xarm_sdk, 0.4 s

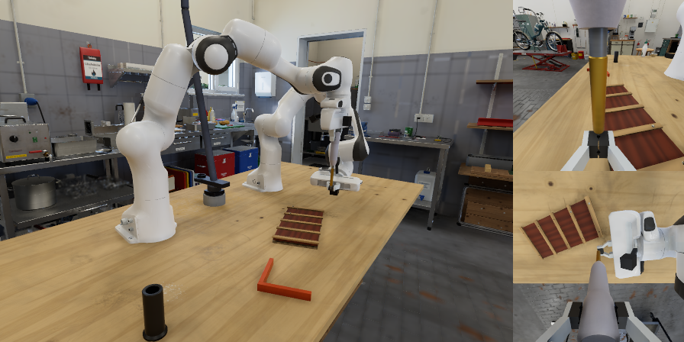R 476 167 329, 1 0 -100, 0 100 0, 34. L 475 177 125, 17 -98 -14, -99 -17 0, 1. Camera 904 -931 464, -57 79 -23, 81 59 2
right.set_servo_cartesian([475.8, 167.0, 328.7, -179.9, 0.6, 179.8])
right.set_gripper_position(367)
left.set_servo_cartesian([475.0, 176.6, 125.2, -178.5, -81.9, -81.7])
left.set_gripper_position(8)

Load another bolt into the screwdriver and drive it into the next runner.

right.set_servo_cartesian([475.7, 166.7, 341.0, -179.9, 0.5, 179.8])
right.set_gripper_position(261)
left.set_servo_cartesian([475.1, 176.5, 125.8, -178.4, -82.0, -81.8])
left.set_gripper_position(0)
